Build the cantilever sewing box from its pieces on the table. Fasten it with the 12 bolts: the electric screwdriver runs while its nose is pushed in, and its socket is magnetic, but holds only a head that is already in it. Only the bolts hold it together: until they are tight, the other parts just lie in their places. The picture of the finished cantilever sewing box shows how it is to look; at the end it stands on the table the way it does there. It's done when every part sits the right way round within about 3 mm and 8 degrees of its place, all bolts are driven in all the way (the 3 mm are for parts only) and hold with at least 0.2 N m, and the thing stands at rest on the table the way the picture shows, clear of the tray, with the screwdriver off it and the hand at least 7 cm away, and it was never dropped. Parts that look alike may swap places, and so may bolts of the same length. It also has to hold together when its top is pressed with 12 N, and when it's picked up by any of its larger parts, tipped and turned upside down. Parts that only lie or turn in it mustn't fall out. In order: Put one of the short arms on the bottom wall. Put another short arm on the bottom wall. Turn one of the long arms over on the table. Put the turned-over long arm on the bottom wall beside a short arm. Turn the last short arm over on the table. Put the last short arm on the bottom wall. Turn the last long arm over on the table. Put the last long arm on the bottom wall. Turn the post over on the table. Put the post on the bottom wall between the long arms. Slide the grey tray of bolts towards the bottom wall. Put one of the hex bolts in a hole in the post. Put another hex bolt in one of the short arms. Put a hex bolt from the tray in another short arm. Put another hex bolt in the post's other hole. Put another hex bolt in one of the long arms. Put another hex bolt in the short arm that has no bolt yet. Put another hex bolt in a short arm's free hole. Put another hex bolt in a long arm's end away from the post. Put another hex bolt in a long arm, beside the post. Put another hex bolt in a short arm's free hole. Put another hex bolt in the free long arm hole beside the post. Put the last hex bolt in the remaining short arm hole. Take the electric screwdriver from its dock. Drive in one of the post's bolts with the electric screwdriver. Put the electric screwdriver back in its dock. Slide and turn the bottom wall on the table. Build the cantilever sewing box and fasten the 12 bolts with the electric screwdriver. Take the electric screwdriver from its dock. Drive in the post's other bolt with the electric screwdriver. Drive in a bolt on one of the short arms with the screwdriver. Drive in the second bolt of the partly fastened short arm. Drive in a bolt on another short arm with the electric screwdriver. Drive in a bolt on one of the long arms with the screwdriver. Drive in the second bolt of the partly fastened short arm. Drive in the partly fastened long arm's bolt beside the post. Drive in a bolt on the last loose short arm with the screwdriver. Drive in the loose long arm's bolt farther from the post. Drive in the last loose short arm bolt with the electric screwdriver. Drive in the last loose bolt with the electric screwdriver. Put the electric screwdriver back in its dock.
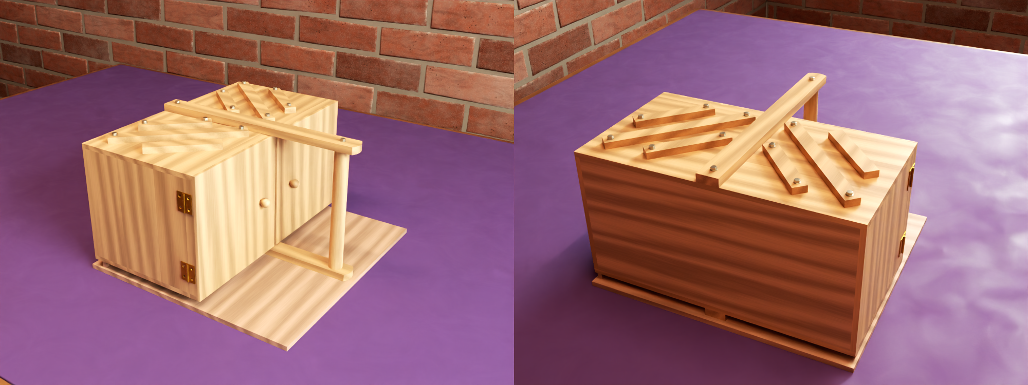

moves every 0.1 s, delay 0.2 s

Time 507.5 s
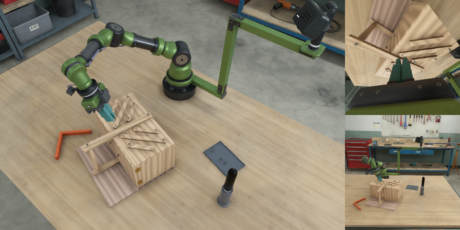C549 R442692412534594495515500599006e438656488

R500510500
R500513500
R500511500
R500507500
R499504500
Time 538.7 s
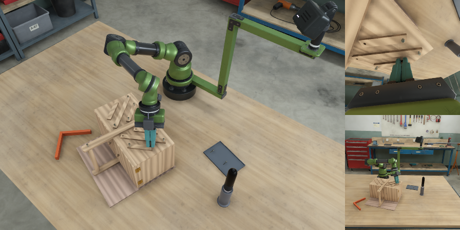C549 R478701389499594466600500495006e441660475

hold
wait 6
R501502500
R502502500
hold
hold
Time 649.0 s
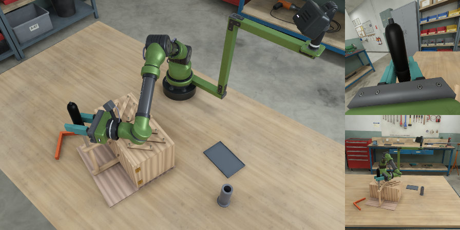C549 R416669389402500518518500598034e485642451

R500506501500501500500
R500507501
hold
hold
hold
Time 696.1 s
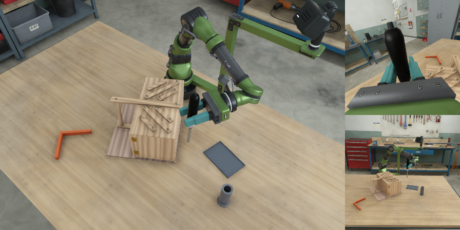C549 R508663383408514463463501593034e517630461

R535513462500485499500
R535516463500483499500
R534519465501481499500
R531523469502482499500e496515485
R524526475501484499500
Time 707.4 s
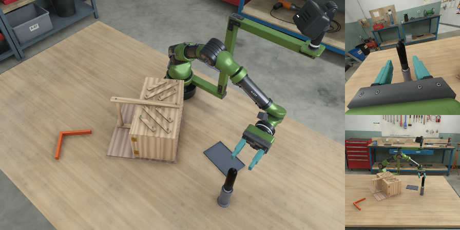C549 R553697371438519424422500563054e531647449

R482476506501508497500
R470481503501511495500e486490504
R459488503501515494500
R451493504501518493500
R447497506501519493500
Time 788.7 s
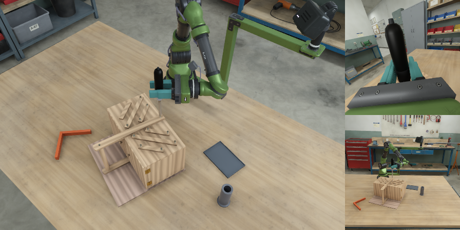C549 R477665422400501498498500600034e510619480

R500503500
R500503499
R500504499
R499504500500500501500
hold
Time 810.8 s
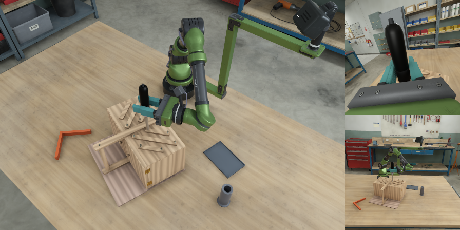C549 R467669409405501532532500595034e513631459

hold
hold
hold
R500504500
hold
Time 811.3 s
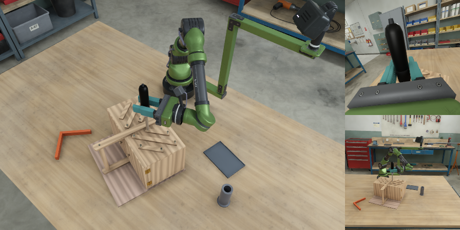C549 R467669409405501532532500595034e513631459

hold
R500503501
hold
hold
hold
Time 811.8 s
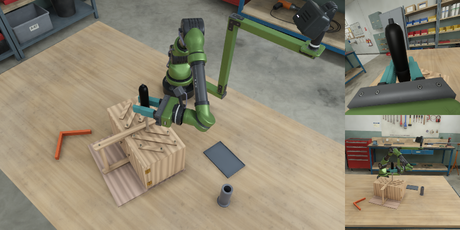C549 R467669409405501532532500595034e513631459

R500503500
hold
hold
hold
R500504501
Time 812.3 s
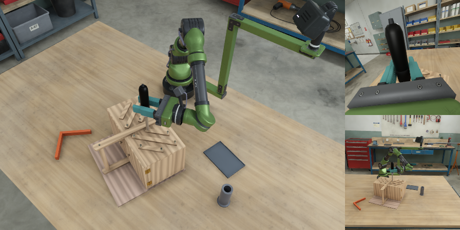C549 R467669409405501532532500595034e513631459

hold
hold
R501503500
hold
hold
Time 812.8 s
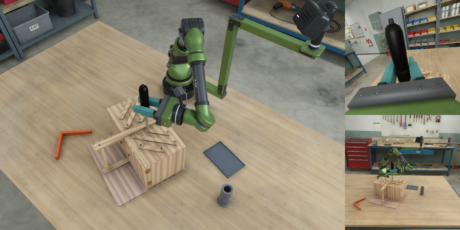C549 R467669409405501532532500595034e513631459

hold
hold
hold
hold
R500503501
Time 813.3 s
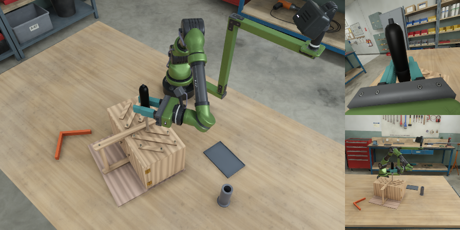C549 R467669409405500532532500595034e513632458

R500504501
hold
hold
hold
R500504500
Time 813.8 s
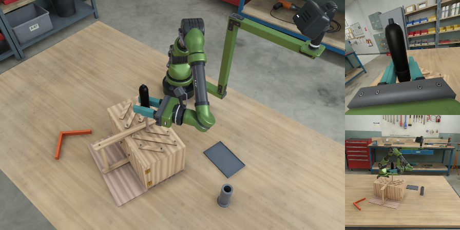C549 R467669409405501532532501595034e513631458

hold
hold
hold
hold
hold
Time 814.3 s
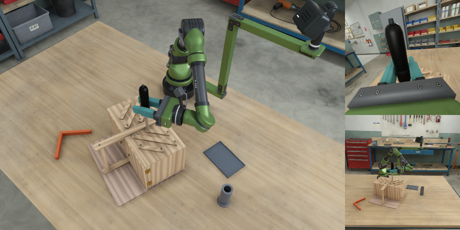C549 R467670409405501532532500595034e513632458

hold
hold
hold
hold
R500504500
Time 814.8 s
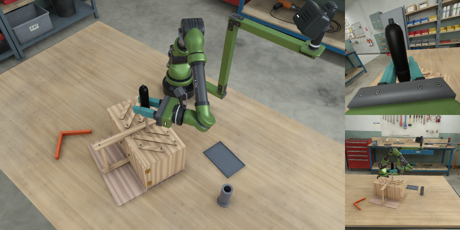C549 R467670409405501531531500595034e513632458

hold
hold
hold
hold
hold
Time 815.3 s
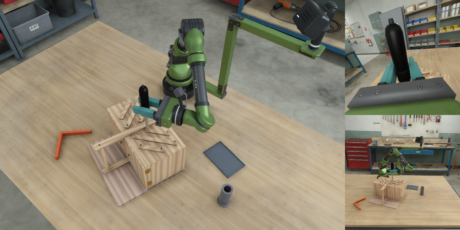C549 R467670409405501532532500595034e513632458

hold
hold
hold
hold
hold
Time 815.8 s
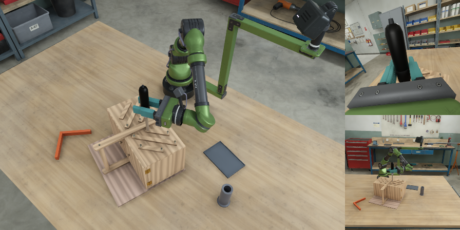C549 R467670409405501532532500595034e513632458

hold
hold
hold
hold
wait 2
R500500501
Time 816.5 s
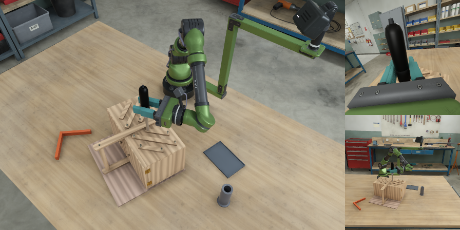C549 R467670409405501532532500595034e513632458

R500497501
R500493500
R500490500
R500488499
R500492499
hold
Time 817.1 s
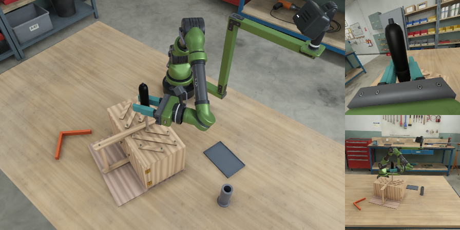C549 R467667409405500532532500595034e513631459

R500498500
hold
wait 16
R501499500
R506499498500498500500
R514499496500496500500
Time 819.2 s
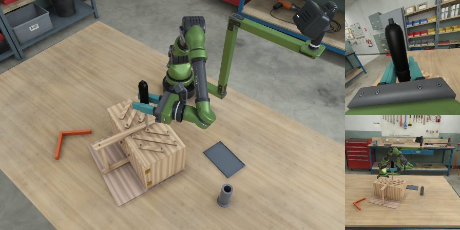C549 R467665409405500532532500595034e514630460

R523498494500494500500
R529497492500493500500
R530498492500492500500
R527500493500493500500
R519502496500494500500
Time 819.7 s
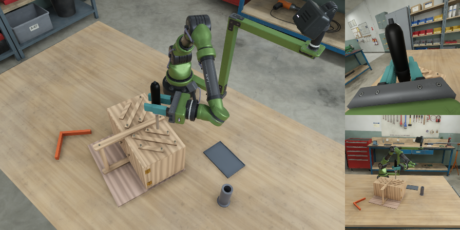C549 R479664406402501521521500598034e519630462

R511502498
R504502500
R501503500
R500504500500499500500
R500503500
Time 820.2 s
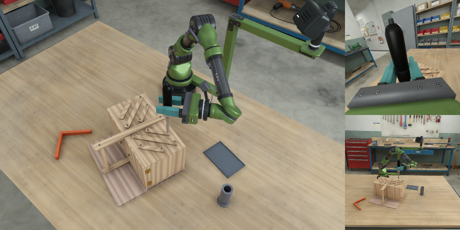C549 R485665405401500516516500599034e522630462

R500502500
R499502500
R499502500
R500503500
R500504500
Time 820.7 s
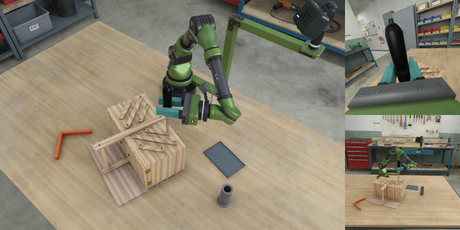C549 R485667404401500515515500599034e521631462

R500504500
hold
hold
hold
hold
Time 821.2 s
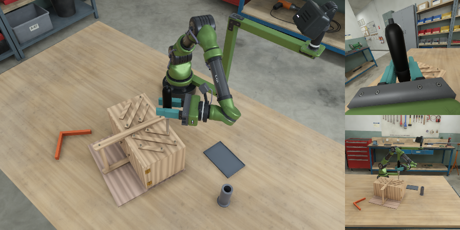C549 R485667404401500514514500599034e521631462

hold
hold
hold
hold
hold
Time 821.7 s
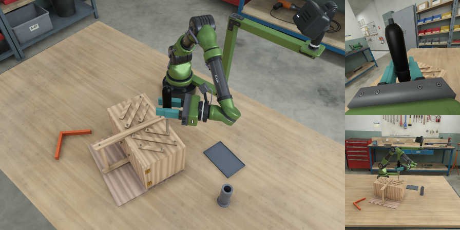C549 R484667404401500515515501599034e521631462

hold
hold
R500503501
hold
hold
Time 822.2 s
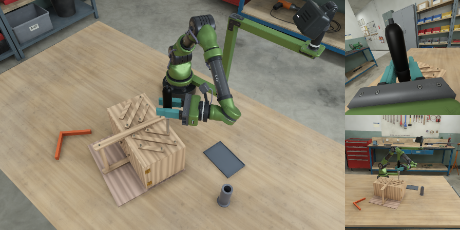C549 R485667404401501514514501599034e521631462

Re497501497
R501503500
R500503500
hold
hold
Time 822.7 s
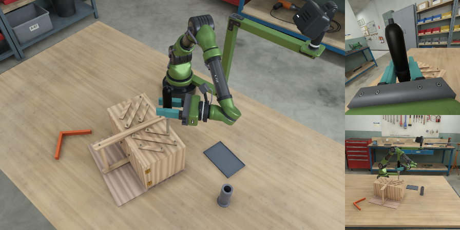C549 R485667404401501514514501599034e520631461

hold
hold
hold
hold
hold
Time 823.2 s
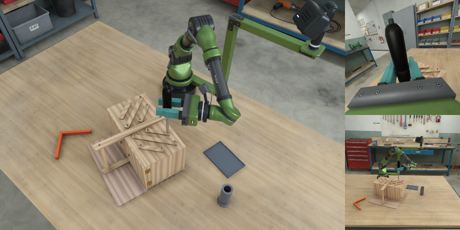C549 R485667404401501514514500599034e520631461

hold
R500504501
hold
R501504500
hold
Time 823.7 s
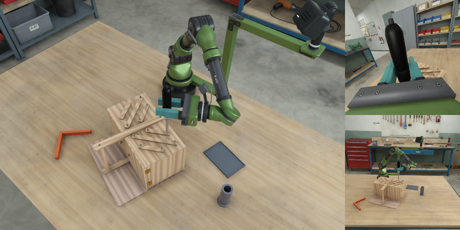C549 R484668405401500515515500599034e520631461

R499504500
hold
hold
hold
hold
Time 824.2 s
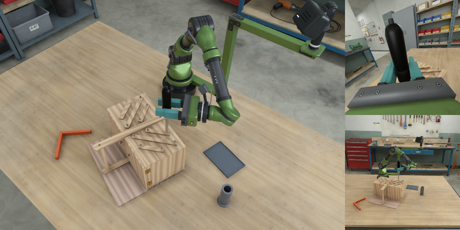C549 R484668404401499515515500599034e520631461

hold
hold
hold
hold
hold
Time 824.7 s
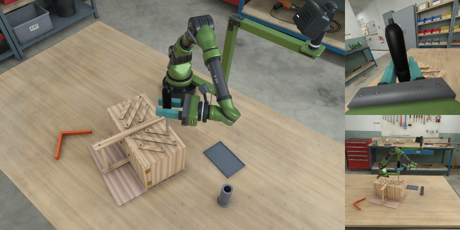C549 R484668404401501515515499599034e520631461

hold
R500503500
R500503501
hold
hold
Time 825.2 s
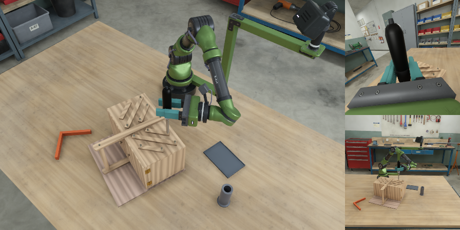C549 R484668404401501515515500599034e520631461

hold
R500503500
hold
R500504500
hold
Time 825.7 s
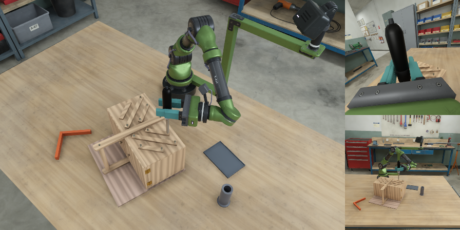C549 R484668404401501515515500599034e520631461

R500503501
hold
hold
hold
hold
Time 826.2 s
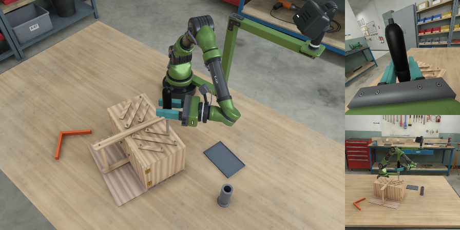C549 R484668404401501515515501599034e520631461

hold
hold
hold
R500503500
R500504500
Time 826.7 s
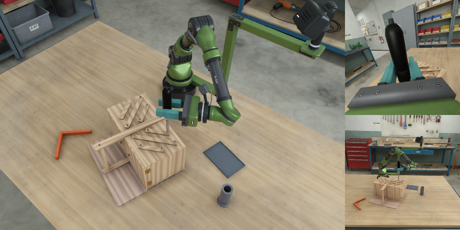C549 R484668404401501515515501599034e520631461

hold
hold
hold
hold
hold
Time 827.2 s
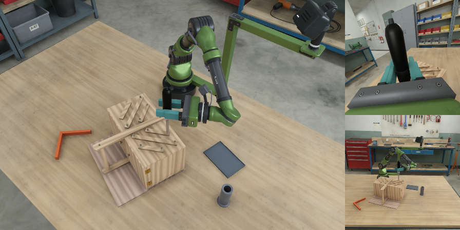C549 R484669404401501515515500599034e520631461

hold
hold
hold
R500503500
hold
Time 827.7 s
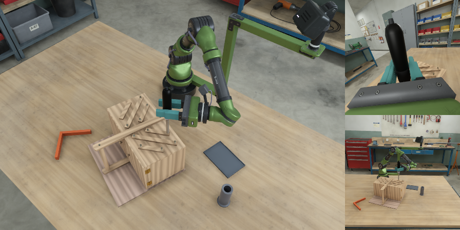C549 R484669404401501515515500599034e520631461

hold
R500503500
hold
hold
R500503501
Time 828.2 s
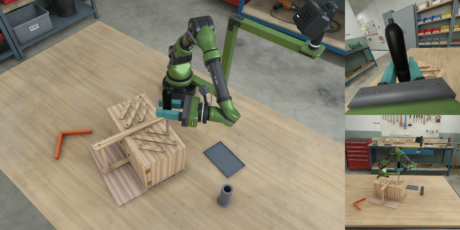C549 R484669404401501515515500599034e520631461

hold
hold
R500503500
hold
hold
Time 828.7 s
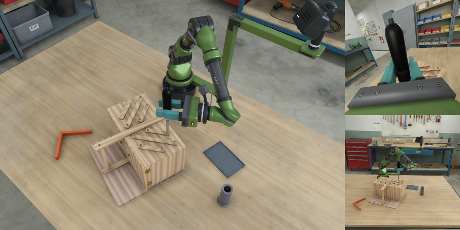C549 R484669404401501515515500599034e520631461

R500503501
hold
hold
hold
R500503500
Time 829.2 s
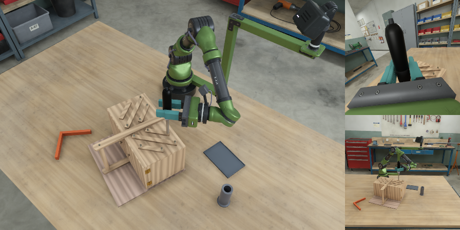C549 R484669404401501515515500599034e520631461

hold
hold
hold
hold
hold
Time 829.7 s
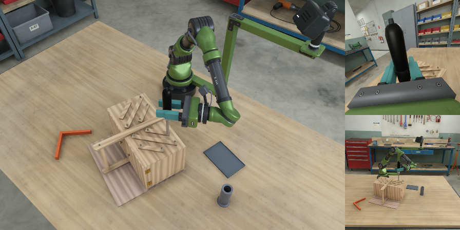C549 R484669404401501515515500599034e520631461

hold
R500503501
hold
hold
hold
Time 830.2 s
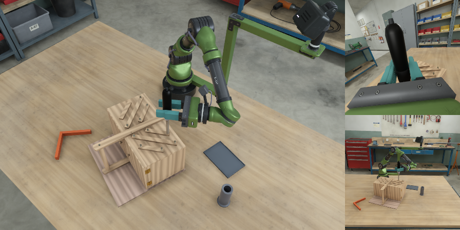C549 R484669404401501515515501599034e520631461

R500503501
hold
hold
R500503501
R500504501
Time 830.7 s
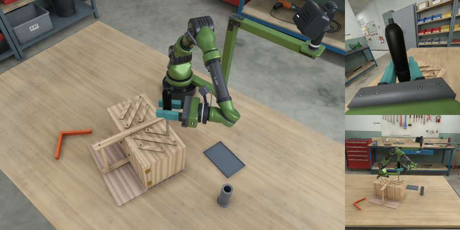C549 R484669404401501515515500599034e520631461

hold
hold
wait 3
R500504500
hold
hold
